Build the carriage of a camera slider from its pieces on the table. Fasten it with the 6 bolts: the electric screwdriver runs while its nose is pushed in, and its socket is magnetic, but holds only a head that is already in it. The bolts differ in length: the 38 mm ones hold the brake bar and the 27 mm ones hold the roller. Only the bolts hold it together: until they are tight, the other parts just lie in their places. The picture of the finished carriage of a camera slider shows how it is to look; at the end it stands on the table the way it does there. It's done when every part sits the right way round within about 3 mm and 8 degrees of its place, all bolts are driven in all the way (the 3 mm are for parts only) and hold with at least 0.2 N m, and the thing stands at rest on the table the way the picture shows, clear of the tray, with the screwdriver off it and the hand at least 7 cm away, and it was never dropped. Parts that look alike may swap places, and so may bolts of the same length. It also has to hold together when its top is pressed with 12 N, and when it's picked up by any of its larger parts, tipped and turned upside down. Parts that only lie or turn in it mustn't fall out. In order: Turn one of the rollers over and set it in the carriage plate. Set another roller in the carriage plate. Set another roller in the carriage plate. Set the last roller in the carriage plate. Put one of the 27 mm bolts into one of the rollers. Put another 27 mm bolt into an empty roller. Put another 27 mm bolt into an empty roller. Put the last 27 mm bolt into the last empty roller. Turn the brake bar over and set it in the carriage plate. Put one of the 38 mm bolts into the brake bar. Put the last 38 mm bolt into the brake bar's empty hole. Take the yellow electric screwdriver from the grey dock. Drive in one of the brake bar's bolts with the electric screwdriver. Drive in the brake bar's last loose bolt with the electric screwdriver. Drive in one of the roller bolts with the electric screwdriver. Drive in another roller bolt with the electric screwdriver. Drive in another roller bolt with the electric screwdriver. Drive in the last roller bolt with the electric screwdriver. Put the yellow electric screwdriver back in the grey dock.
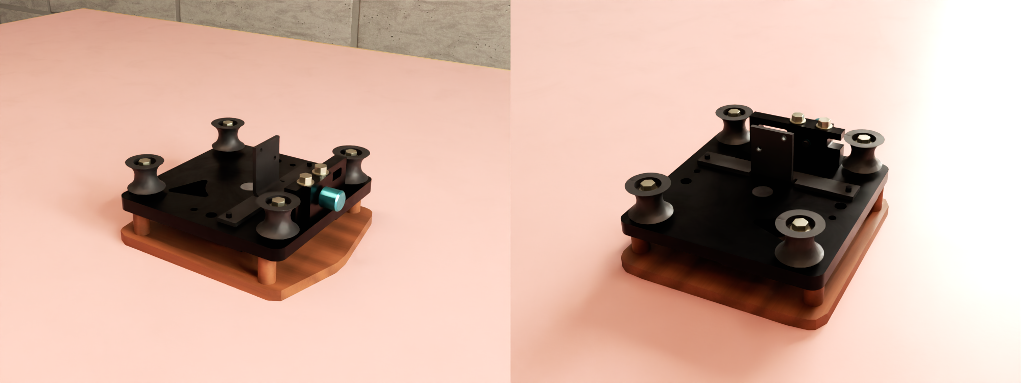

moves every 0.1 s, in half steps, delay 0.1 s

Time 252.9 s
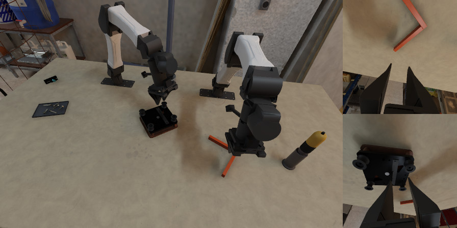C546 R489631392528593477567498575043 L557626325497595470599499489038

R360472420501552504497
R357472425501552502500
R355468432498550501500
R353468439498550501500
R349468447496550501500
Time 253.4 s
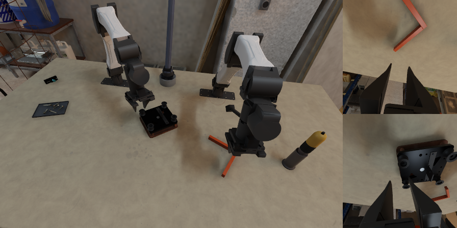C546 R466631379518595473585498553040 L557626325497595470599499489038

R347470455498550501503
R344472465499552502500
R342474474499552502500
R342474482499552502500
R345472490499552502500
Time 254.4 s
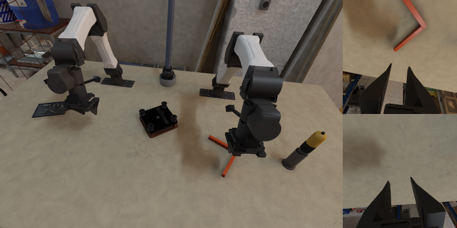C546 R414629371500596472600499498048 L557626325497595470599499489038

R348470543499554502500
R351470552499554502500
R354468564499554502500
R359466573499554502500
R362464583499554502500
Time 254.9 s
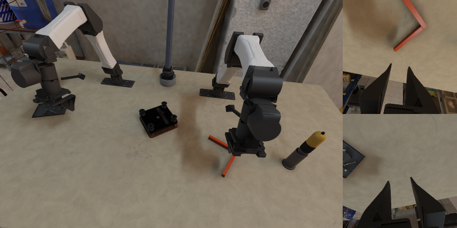C546 R389628378492596475595499468048 L557626325497595470599499489038

R368464589499554502500
R374464596501554502504
R383464599501552502500
R393464598501550502500
R406468592499544502500
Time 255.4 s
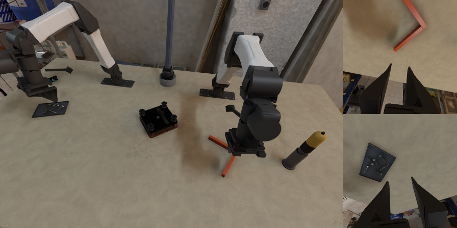C546 R367627393486597480581500441052 L557626325497595470599499489038

R422470583499538504500
R445474566499530504500
R462474549499522504503
hold
R488474516497508505495
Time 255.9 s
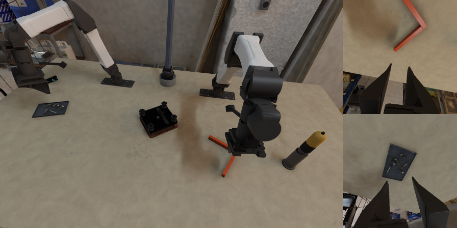C546 R355626405483597484568500427055 L557626325497595470599499489038

hold
hold
hold
hold
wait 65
R495478504497504505497
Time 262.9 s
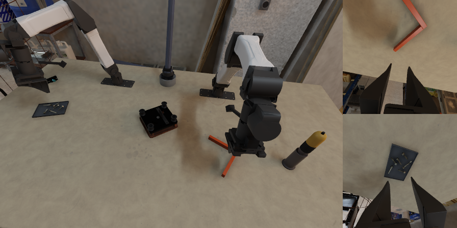C546 R354625406483597484567500426050 L557626325497595470599499489038

R499490504502496501500
R503508503512486497494
R506526498518476491500
R507540494525468486493
R507558489530462483500
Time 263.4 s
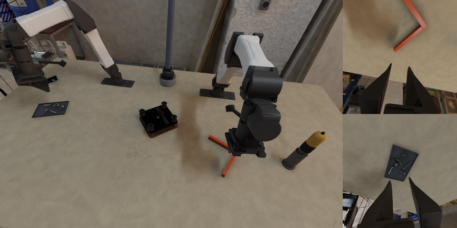C546 R355626406484598486569501428034 L557626325497595470599499489038

R511568488535458477494
R514568490535456477500
R514562490533456478494
R514558490531456478500
R514556492529458479496
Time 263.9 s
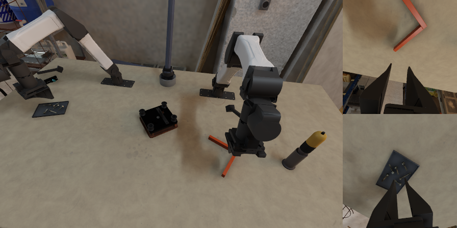C546 R357637403497600500582502443022 L557626325497595470599499489038

R514550492528462481500
R512544492525466484500
R509534495519474488500
R507526496516478491500
R503516497
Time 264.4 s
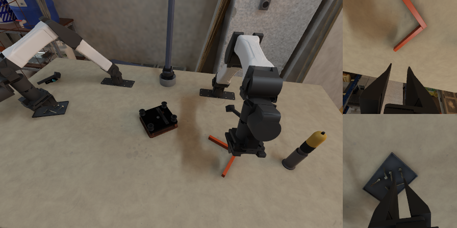C546 R359645401506599512591499459018 L557626325497595470599499489038

R502510499509490495503
hold
R499504498506494498496
hold
hold
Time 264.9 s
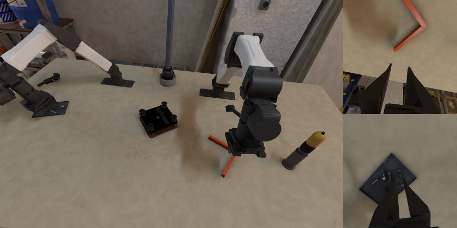C546 R360646401508599515592499462017 L557626325497595470599499489038

hold
hold
hold
hold
hold
hold
hold
hold
hold
hold
hold
hold
hold
hold
hold
hold
hold
hold
hold
hold
hold
hold
R498506501
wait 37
R496518501504500499500
R495536504502506501500
R495548506502508499500
R496556507502510499500
R501560510
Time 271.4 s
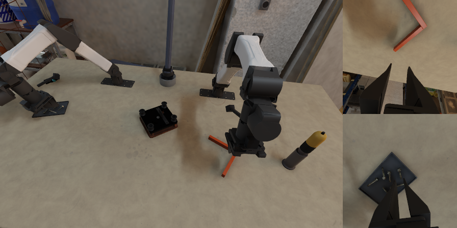C546 R359646401507599514592499462017 L557626325497595470599499489038

R500556508
R500548508
R498540507504504499500
hold
hold
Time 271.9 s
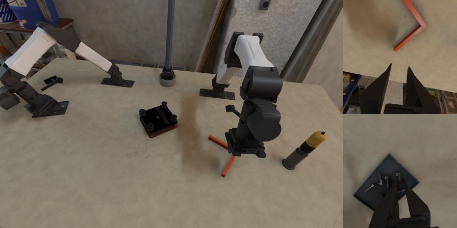C546 R360652402508599515592499460017 L557626325497595470599499489038

hold
R500520506
hold
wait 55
R500518508503502497490
hold
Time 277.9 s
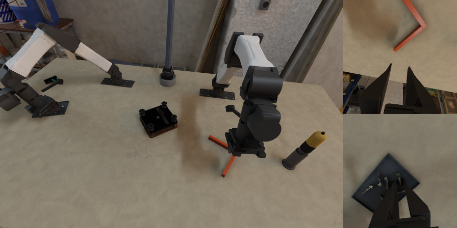C546 R359654402508599515591499460017 L557626325497595470599499489038

hold
hold
R498518509504502499497
hold
hold
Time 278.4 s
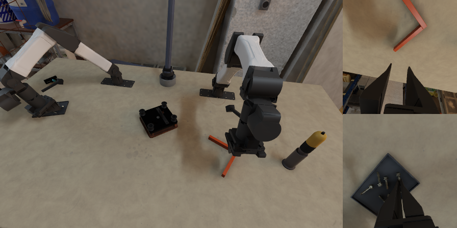C546 R360654402508599515591498460003 L557626325497595470599499489038

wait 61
R500512506 L498506501502500499500
R506478500501504498500 L486496494493498496500
R515442494497504497500 L467486487485496490503
R532420480490508495500 L434482488477500486500
R554406463483512491500 L396480493472504483495
R589412455478516483500 L365474502466508483500
R628428452478518475500 L349466511462510484496
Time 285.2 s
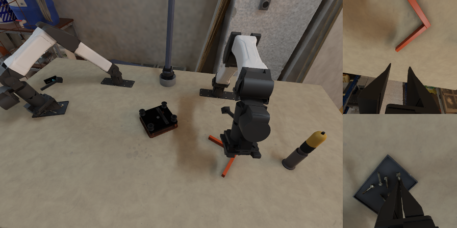C546 R361650401510598514591497458003 L551627324501595468599495488039

R659446451480518468500 L347464520459508487500
R677464456482520461500 L352466527457506490500
R687472468487522456500 L356468534458506493500
R684472473489524455500 L358468542457506496500
R679466476489526455500 L360466550456506500503
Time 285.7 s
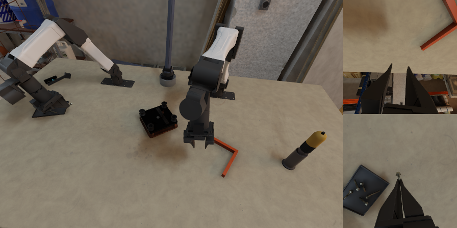C546 R382642394523597504587481454003 L525625330504589454596485479035

R673460480489526455500 L363464557456506505497
R671456487493526454500 L367460566454504507500
R672454497496524451500 L372458573455504511500
R671450506500524450500 L378456580456504515500
R670446512503524447500 L384458586458504519500
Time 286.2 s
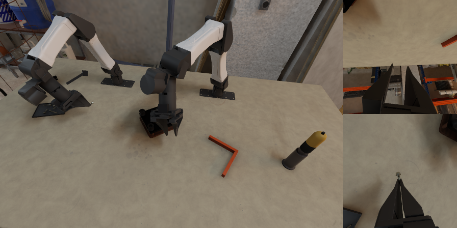C546 R409638394545589500575462446003 L501624342499579439594480473032

R667440522509522447500 L390458595458504521500
R661436530511522447500 L395458602459504525497
R653436538516518447500 L399458609460506528500
R641438548518516449500 L402458614462506532500
R624446551520512454500 L412458618463506536500
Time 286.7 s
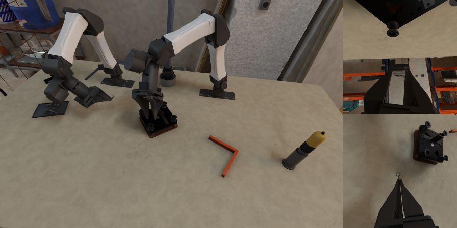C546 R435631399565576501559449438003 L481621360489567427593480468029

R602454549518510461500 L419456622465506537500
R579462541514508469500 L429454627468506541500
R559470531510506476500 L438452635469506544500
R539476518 L448450641472506548503
R526482509 L455450643477508549496
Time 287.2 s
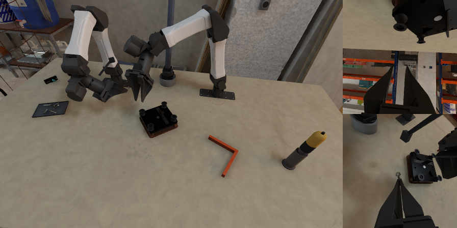C546 R451625408578562506548447430003 L467619383473553420591488461029

L463448644479510550500
L469450641483512549500
L476466622488514543500
L482486593491512534500
L487514548496508520500
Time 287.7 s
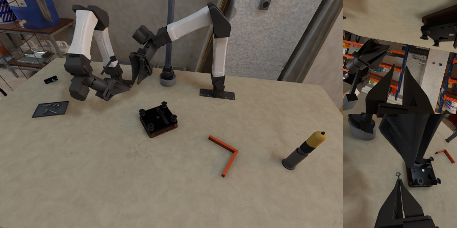C546 R453624409580559506545447428003 L460615409455538420587501451025

L490534507496502507500
L494532485
L494524481498496501500
hold
hold
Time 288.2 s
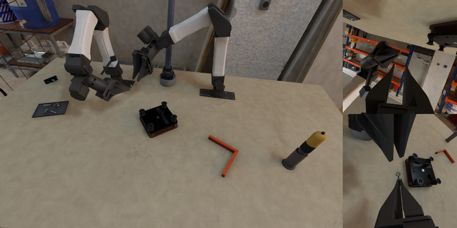C546 R453624409580559506545446428003 L458617415449534421585507448025

hold
hold
hold
hold
hold
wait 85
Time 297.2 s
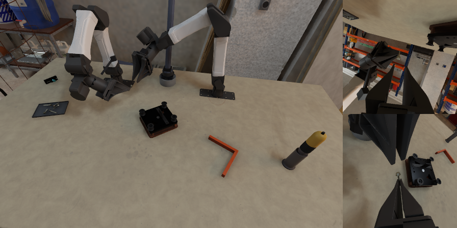C546 R453624409580559506545447428003 L458618414450534420585506449025

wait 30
R506492500
hold
hold
hold
hold
hold
hold
hold
hold
hold
hold
hold
hold
hold
L499514496
L491520490498500499500
L481526485496500499500
L475534480
L476542476495502497500
L480546475
L484542475496502495500
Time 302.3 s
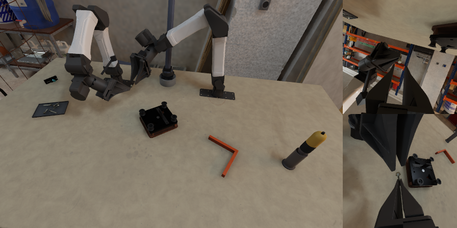C546 R453624409580559506545447428003 L456620412450532420586506449025

L488536481499502496500
hold
hold
hold
hold
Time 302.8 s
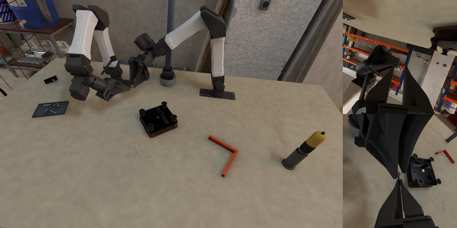C546 R453624409580559506545447428003 L454623409450531419586506449025

hold
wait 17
L501522496500500494475
hold
hold
hold
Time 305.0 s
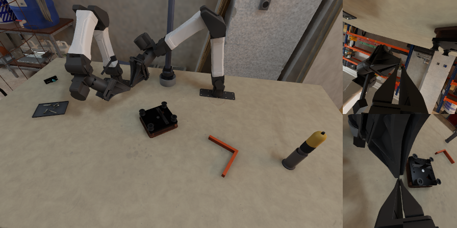C546 R453624409581559506545446428003 L454622409449531420585507448010

hold
hold
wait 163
R505492503499500496515
R505492503499500496514
hold
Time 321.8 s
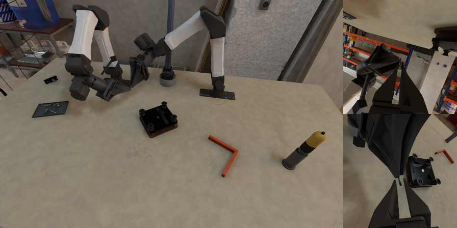C546 R453624409581559506545446429018 L454623409449531420585507449010

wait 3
R502492501 L506516498500502494500
R484500494498496499500 L511502509500506487500
R461508487494492502500 L519488515504512478500
R436516467485490505500 L532486495507516467500
R411524445474492510503 L542480465510516455500
R396534439459490516500 L548470436515516452500
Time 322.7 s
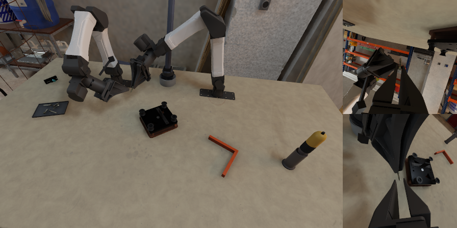C546 R450625407581559505545444430019 L456625410450536421584500446010

R391538442448488522496 L557468410518516449500
R392542453445486525500 L570474404523516445500
R390544459442484530500 L581484416529520443500
R386548461441482532500 L590490430534524444500
R381548458442482536500 L597492440539528447500
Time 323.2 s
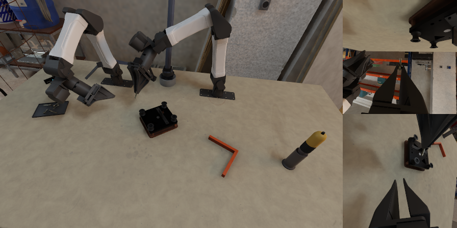C546 R434629398575565492552434446016 L464621394458554427581485443010

R375546458441480540500 L604494449542528452500
R369544457443480542500 L608494456546528457500
R363544459445480546503 L613498467549528462500
R360542462447480547500 L614500477554528470500
R355542468450478550496 L617506486557526475500
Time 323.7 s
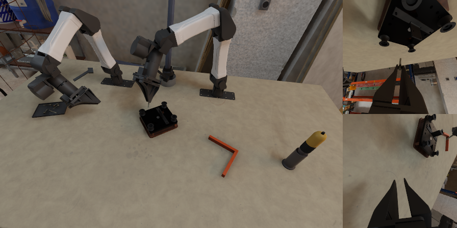C546 R416634393564573476566432469019 L479623381469576443572479433010

R350538471453478553495 L614512491561524480500
R343534477456478555500 L603512488557520487500
R338532481459478558500 L590512486551516495500
R334528489461478559500 L572528491542512500500
R329524494466478560500 L558546499535508500500
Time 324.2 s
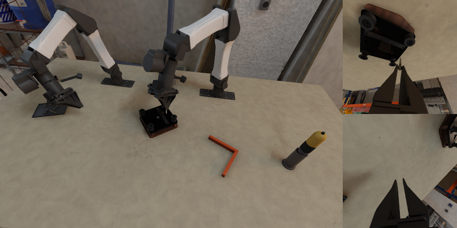C546 R394639390548579462583445489014 L498626376476592469566492426010

R327522501469478563500 L543554510527508498500
R323518506473478564503 L531560520522508496500
R318510512476478568500 L521554521
R314504519480480566496
R313498524484482567500 L499522504
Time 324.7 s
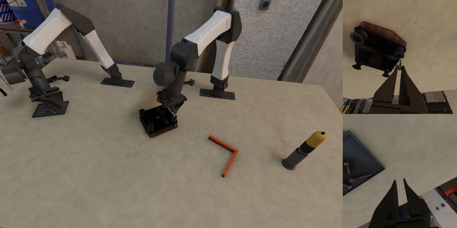C546 R370641392527584453596471503017 L505632377477595481565501424010

R320496526488486564500
R349512532492488552500
R383530535497492540500
R424544531
R455550524503496516500
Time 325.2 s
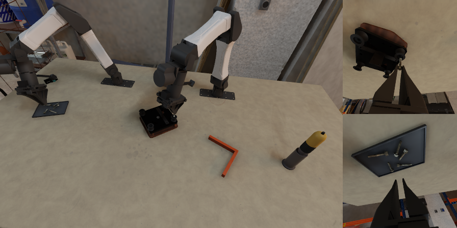C546 R346641397506585448600498509013 L505633377475595482564502423010

R478548519504496507500
hold
hold
hold
hold
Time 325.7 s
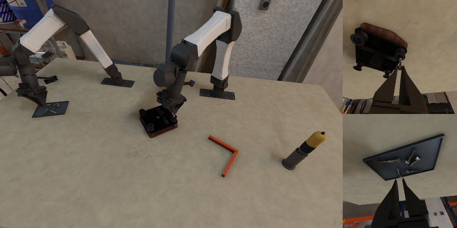C546 R343645398503585448599503511013 L505633377475595482564502423010

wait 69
R496518507
hold
hold
hold
hold
hold
hold
hold
hold
hold
hold
hold
hold
hold
hold
hold
hold
hold
hold
hold
hold
hold
hold
hold
hold
hold
hold
hold
hold
hold
hold
hold
hold
hold
hold
hold
hold
hold
hold
hold
hold
hold
hold
hold
hold
hold
hold
hold
hold
hold
hold
hold
R498526501 L501510502502496501500
R500536494 L499510502502490501500
R502544493 L499510502502488501500
